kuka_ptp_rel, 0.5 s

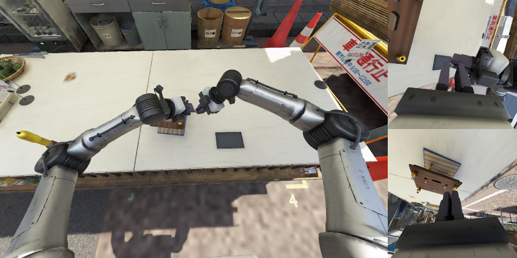R joints 78 32 -80 96 93 -67 126, 551 -47 205, 3 51 -86, -91 -35 -24, 4. L joints 61 32 -63 113 58 -59 88, 534 5 237, 42 -66 -62, 5 -67 74, 15. Torso joints 300. Base. Head -2 63. Camera 223 -3 669, 45 -2 -89, -4 -100 0

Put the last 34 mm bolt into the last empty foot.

R: GRIP(3.9)
L: PTP_REL {A1 -0.45, A2 -1.63, A3 -0.61, A4 -2.01, A5 -1.06, A6 0.72, A7 -0.48}
L: GRIP(14.8)
